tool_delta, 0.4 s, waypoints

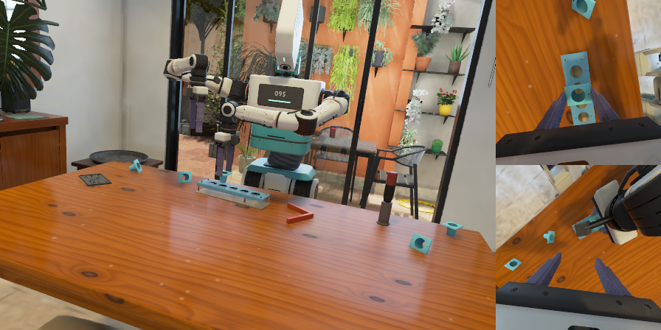R -193 222 1484, 0 100 0, 42 0 -91, 84. L -62 392 1471, -2 100 2, 47 -1 88, 60. Base. Camera 500, 2 23 97, 100 -10 0

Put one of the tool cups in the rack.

L501501519500501499494 B500500500
